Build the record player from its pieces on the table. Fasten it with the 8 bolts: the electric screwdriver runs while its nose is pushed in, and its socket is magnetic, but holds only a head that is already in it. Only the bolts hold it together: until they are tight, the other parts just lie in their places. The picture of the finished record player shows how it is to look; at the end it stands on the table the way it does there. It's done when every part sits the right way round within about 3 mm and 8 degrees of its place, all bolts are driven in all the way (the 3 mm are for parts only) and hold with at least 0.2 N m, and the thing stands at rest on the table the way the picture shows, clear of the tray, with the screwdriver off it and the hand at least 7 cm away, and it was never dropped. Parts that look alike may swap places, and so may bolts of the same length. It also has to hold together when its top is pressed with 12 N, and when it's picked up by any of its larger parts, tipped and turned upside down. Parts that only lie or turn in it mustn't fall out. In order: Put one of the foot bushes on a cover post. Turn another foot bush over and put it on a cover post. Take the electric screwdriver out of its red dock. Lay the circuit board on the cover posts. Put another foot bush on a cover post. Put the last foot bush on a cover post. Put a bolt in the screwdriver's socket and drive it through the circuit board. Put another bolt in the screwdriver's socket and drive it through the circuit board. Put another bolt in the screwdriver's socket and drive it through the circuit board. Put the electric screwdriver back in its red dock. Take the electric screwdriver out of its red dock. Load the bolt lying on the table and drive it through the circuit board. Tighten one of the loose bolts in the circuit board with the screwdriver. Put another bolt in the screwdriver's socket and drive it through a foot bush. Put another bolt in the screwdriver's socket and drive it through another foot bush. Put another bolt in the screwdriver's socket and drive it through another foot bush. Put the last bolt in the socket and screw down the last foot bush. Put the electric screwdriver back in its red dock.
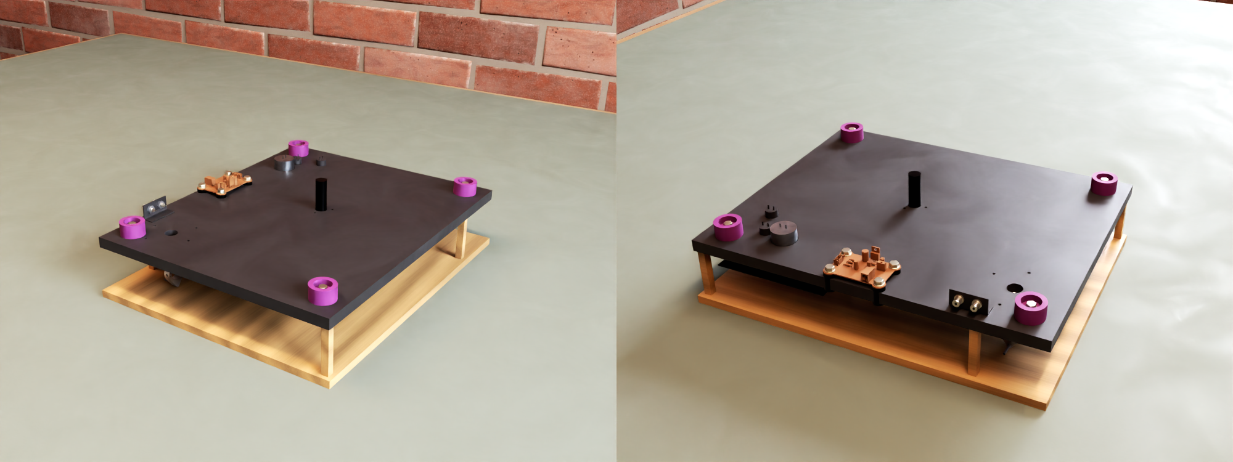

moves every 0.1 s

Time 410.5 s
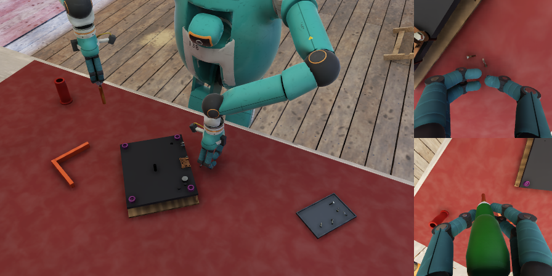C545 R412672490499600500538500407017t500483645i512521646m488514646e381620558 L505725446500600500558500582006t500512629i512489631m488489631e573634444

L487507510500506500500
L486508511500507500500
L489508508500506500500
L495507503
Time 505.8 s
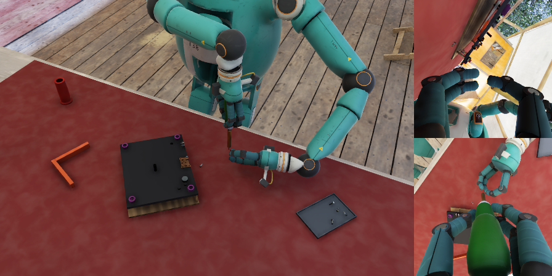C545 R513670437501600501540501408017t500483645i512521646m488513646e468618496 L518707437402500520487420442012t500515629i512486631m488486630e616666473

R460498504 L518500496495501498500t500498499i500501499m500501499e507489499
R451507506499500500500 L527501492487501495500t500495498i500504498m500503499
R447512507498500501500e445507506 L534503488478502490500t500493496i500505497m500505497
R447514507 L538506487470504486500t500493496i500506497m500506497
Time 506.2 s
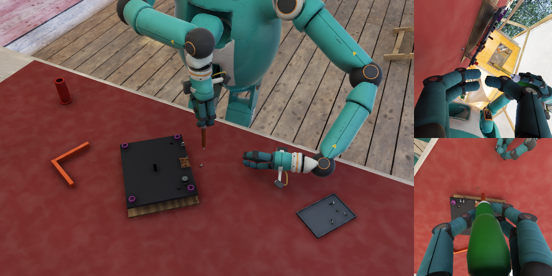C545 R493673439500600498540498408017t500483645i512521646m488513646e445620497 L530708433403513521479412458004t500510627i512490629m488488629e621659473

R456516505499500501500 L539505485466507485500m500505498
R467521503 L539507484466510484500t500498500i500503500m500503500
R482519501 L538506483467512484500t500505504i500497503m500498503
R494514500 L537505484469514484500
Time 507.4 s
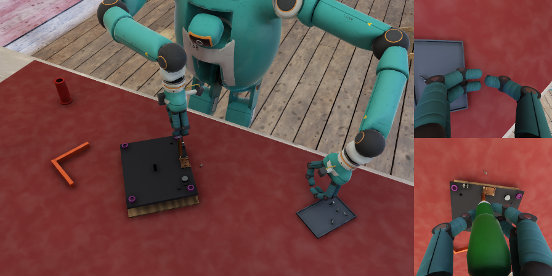C545 R478684441499600498540498408017t500483645i512521646m488513646e432626501 L580719412462592509467478592004t500511629i512490630m488490630e627633470

L535507486486530480500
L534509488489530480500
L529507488492525482500
L524505490495520485500
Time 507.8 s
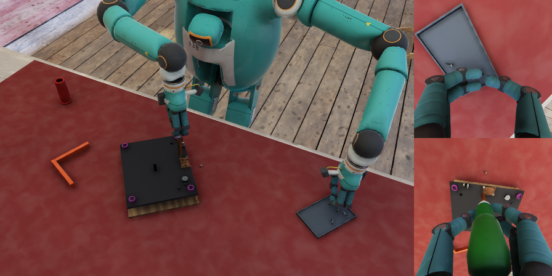C545 R478683441499600497540498408017t500483645i512521646m488513646e432626501 L596722406492600502507499600004t500511629i512490630m488490630e625632468

L515503495498512491500
L505501498499504497500
L501500500
hold
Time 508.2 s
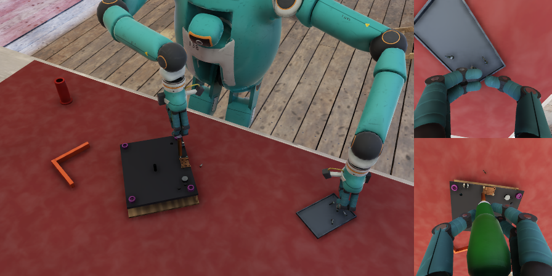C545 R478683441499600497540498408017t500483645i512521646m488513646e432626501 L600723405500600500518500598004t500511629i512490630m488490630e624633468

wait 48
Rt500520491
hold
hold
hold
hold
hold
hold
hold
hold
hold
hold
R500500499
R500501499
R500501500
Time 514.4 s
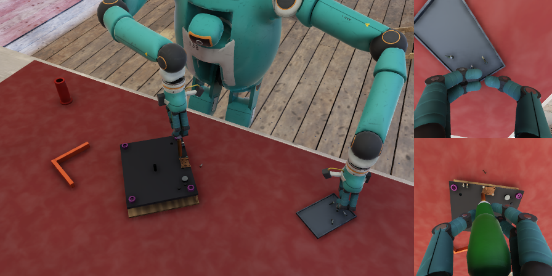C545 R478684441499600497540498408017t500483645i512521646m488513646e432626501 L600723405500600500518500598004t500511629i512490630m488490630e624632468

R500501500
R500502500
hold
hold
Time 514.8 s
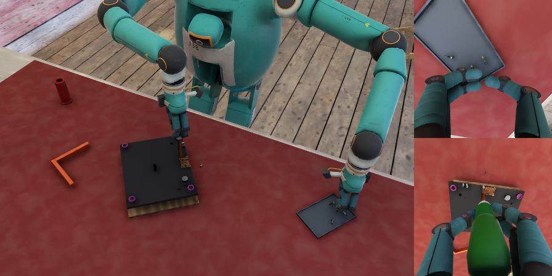C545 R478685441499600497540498408017t500483645i512521646m488512646e433626501 L600723405500600500518500598004t500511629i512490630m488490630e624632468

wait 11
R500501500
R500503500
R500504500
R500503500
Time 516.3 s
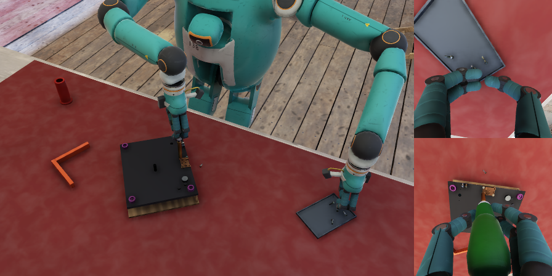C545 R478686440499600497540498408017t500483645i512521646m488512646e433627501 L600723405500600500518500598004t500511629i512490630m488490630e624632468

R500502500
Rm500491496
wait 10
R500499500
R499497500
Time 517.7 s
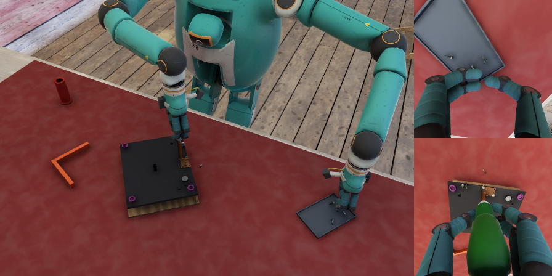C545 R478686441499600498540498408017t500483645i512521646m488512646e433627501 L600723405500600500518500598004t500511629i512490630m488490630e624632468

R499499500
R500501501
hold
hold
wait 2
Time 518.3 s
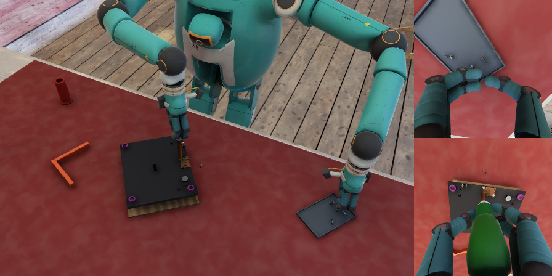C545 R478686441499600497540498408017t500483645i512521646m488512646e432627501 L600723405500600500518500598004t500511629i512490630m488490630e624632468

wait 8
R500500500
R500498499
hold
R500499500
R500500500
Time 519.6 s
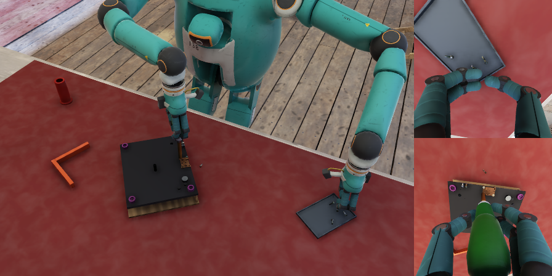C545 R478686441499600497540498408017t500483645i512521646m488512646e432627501 L600723405500600500518500598004t500511629i512490630m488490630e624632468

hold
hold
R500500500
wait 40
R500501500
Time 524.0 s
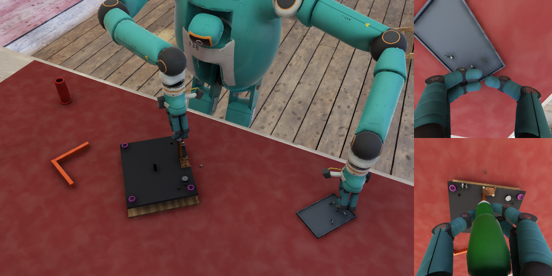C545 R478686440499600497540498408017t500483645i512521646m488512646e432627501 L600723405500600500518500598004t500511629i512490630m488490630e624632468

R500503501
R500505501
R500505500
R500504500
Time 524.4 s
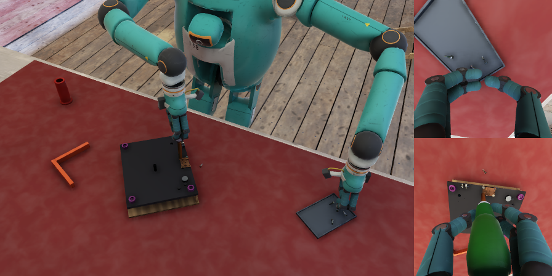C545 R478687441499600497540498408016t500483645i512521646m488512646e432628501 L600723405500600500518500598004t500511629i512490630m488490630e624632468

hold
hold
hold
R499504500
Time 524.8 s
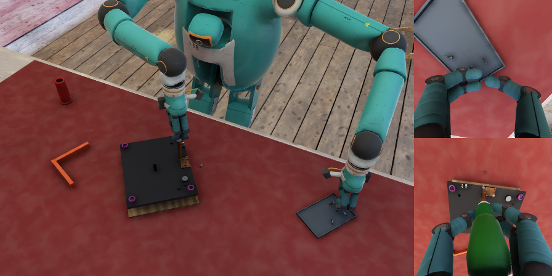C545 R478687441499600497540498408016t500483645i512521646m488512646e432628501 L600723405500600500518500598004t500511629i512490630m488490630e624633468

hold
hold
hold
hold
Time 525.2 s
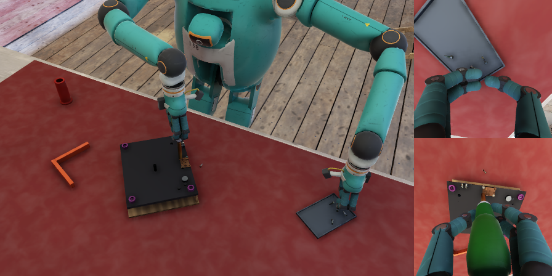C545 R478687441499600497540498409016t500483645i512521646m488512646e432628501 L600723405500600500518500598004t500511629i512490630m488490630e624633468

hold
R500503500
hold
hold
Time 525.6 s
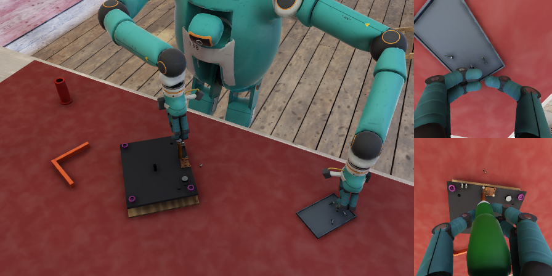C545 R478687441499600497540498408016t500483645i512521646m488512646e432628501 L600723405500600500518500598004t500511629i512490630m488490630e624632468

hold
hold
hold
hold
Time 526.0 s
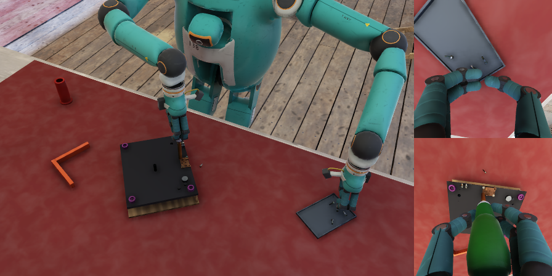C545 R478687440499600497540498408016t500483645i512521646m488512646e432628501 L600723405500600500518500598004t500511629i512490630m488490630e624632468

hold
hold
hold
hold
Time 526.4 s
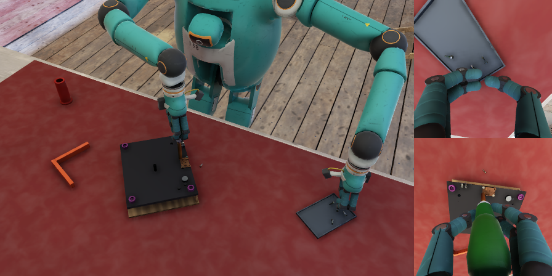C545 R478687440499600497540498408016t500483645i512521646m488512646e432628501 L600723405500600500518500598004t500511629i512490630m488490630e624632468

Rm500492497
hold
hold
hold
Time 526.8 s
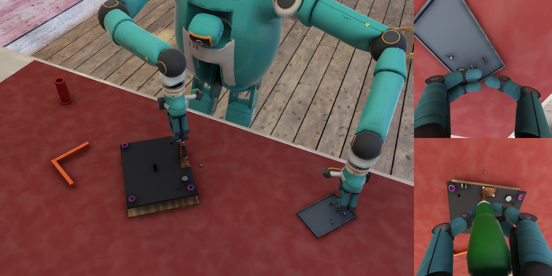C545 R478687440499600497540498408016t500483645i512521646m488512646e432628501 L600723405500600500518500598004t500511629i512490630m488490630e624632468

hold
hold
hold
hold
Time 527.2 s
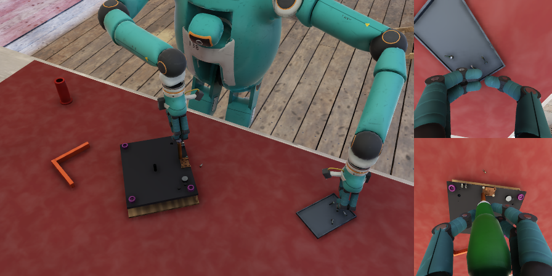C545 R478687440499600497540498408016t500483645i512521646m488512646e432628501 L600723405500600500518500598004t500511629i512490630m488490630e624632468

hold
hold
hold
hold
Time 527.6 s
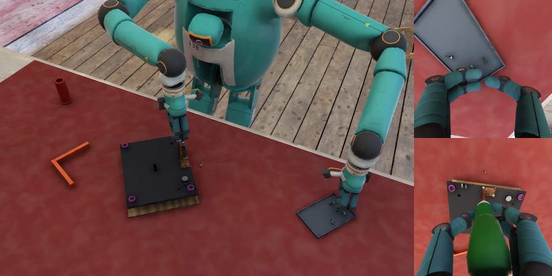C545 R478687440499600497540498408016t500483645i512521646m488512646e432628501 L600723405500600500518500598004t500511629i512490630m488490630e624632468

hold
hold
hold
hold
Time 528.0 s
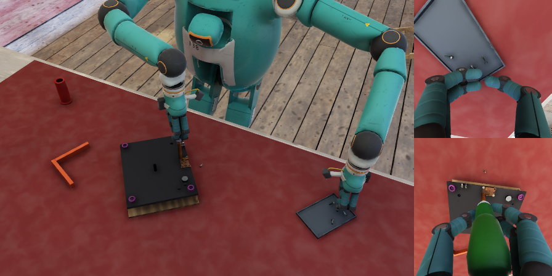C545 R478687440499600497540498408016t500483645i512521646m488512646e432628501 L600723405500600500518500598004t500511629i512490630m488490630e624632468

hold
hold
hold
hold
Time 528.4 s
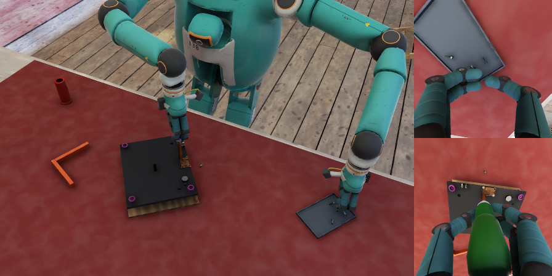C545 R478687440499600497540498408016t500483645i512521646m488512646e432628501 L600723405500600500518500598004t500511629i512490630m488490630e624632468

hold
hold
hold
hold
